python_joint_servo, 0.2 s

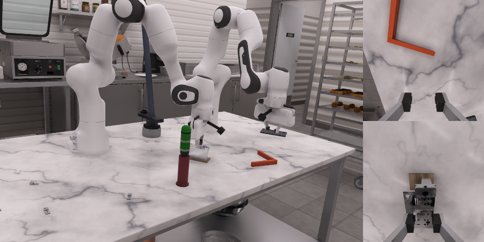R joints 30 17 15 141 -11 23 24, 391 -14 842, 0 0 -100, 50 -87 0, 27. L joints 0 7 4 145 0 28 -85, 521 328 890, 0 -1 -100, -100 -1 0, 36. Camera 1328 -910 1257, -74 62 -25, 63 77 6
right.servo_j([0.521, 0.301, 0.257, 2.461, -0.198, 0.398, 0.427])
right.gripper.move(0.027)
left.servo_j([-0.001, 0.123, 0.069, 2.530, -0.008, 0.490, -1.485])
left.gripper.move(0.036)

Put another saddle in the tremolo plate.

right.servo_j([0.525, 0.317, 0.250, 2.456, -0.207, 0.387, 0.432])
right.gripper.move(0.000)
